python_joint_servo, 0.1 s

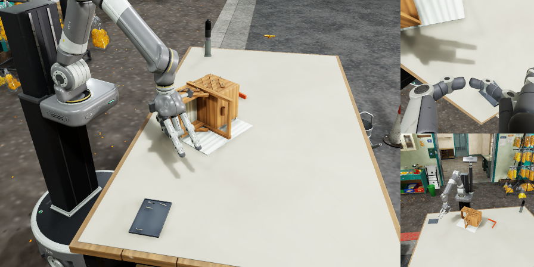R joints -5 19 -16 105 -9 64 -4, 581 -69 157, 6 1 -100, 88 -46 5, 6, tips 0 -15 158, 30 125 157, 0 14 160, -30 122 159. Torso joints 633. Base. Camera 1168 -934 855, -40 73 -55, 88 48 0
arm.servo_j([-0.094, 0.329, -0.281, 1.828, -0.162, 1.108, -0.066])
arm.gripper.move(0.006)
arm.move_thumb(0.000, -0.015, 0.158)
arm.move_index(0.030, 0.125, 0.157)
arm.move_middle(0.000, 0.014, 0.160)
arm.move_ring(-0.030, 0.122, 0.159)
torso.move(0.633)
base.move(0.000, 0.000, 0.000)

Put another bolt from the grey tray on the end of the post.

arm.servo_j([-0.035, 0.373, -0.308, 1.827, -0.100, 1.027, -0.044])
arm.move_middle(0.000, 0.015, 0.160)
arm.move_ring(-0.030, 0.126, 0.156)
